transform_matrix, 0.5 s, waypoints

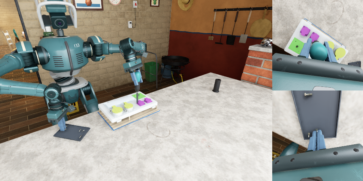R 420 -155 15, 0 0 -100, 76 -65 0, 2. L 510 258 199, 33 12 -94, 36 -93 0, 34. Base. Camera 1163 -209 530, -74 51 -43, 57 82 -1
right matrix: 0.652 0.758 0.003 0.420 0.758 -0.652 0.000 -0.155 0.001 0.002 -1.000 0.015; gripper: 0.002
left matrix: 0.876 0.356 0.326 0.510 0.333 -0.935 0.125 0.258 0.349 0.000 -0.937 0.199; gripper: 0.034
base: 0.000 0.000 0.000

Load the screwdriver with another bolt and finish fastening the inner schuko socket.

right matrix: 0.652 0.758 0.002 0.420 0.758 -0.652 0.000 -0.155 0.001 0.002 -1.000 0.015; gripper: 0.000
left matrix: 0.879 0.356 0.317 0.511 0.335 -0.935 0.120 0.258 0.339 0.001 -0.941 0.194; gripper: 0.000
